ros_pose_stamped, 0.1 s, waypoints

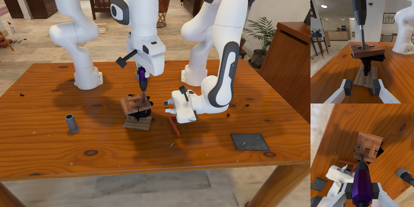R 477 5 316, -7 -5 -100, -84 -54 8, 32. L 465 112 120, 0 -100 -1, -100 0 0, 36. Camera 1118 3 669, -78 6 -63, 7 100 1
right_pose: {position: {x: 0.4770, y: 0.0050, z: 0.3159}, orientation: {x: 0.877, y: -0.479, z: -0.020, w: 0.038}}
right_gripper: {position: 0.0322}
left_pose: {position: {x: 0.4649, y: 0.1120, z: 0.1196}, orientation: {x: 0.504, y: -0.500, z: 0.498, w: 0.498}}
left_gripper: {position: 0.0358}

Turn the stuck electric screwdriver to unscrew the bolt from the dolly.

right_pose: {position: {x: 0.4775, y: 0.0057, z: 0.3147}, orientation: {x: 0.891, y: -0.452, z: -0.010, w: 0.037}}
right_gripper: {position: 0.0000}
left_pose: {position: {x: 0.4653, y: 0.1120, z: 0.1197}, orientation: {x: 0.504, y: -0.500, z: 0.498, w: 0.498}}
